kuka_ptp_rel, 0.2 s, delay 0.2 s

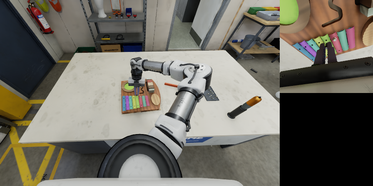R joints 42 97 -109 93 -69 82 49, 712 22 68, -31 1 -95, -6 -100 1, 8. Torso joints 644. Base. Head 0 52. Camera 246 0 668, 62 0 -79, 0 -100 0

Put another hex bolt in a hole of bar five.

PTP_REL {A1 -0.04, A2 -0.06, A3 -0.05, A4 -0.06, A5 -0.04, A6 -0.03, A7 -0.01}
GRIP(7.2)
